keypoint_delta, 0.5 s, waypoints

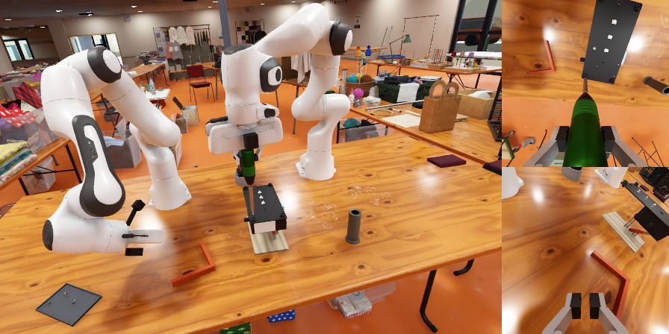R -336 542 679, 59 56 58, 80 -36 -47, 9. L -31 307 702, 1 100 0, 94 -1 33, 35. Camera 651, -3 43 90, 100 7 0

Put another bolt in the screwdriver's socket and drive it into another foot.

R404492452424565462440562490 L500499499491501498510500504
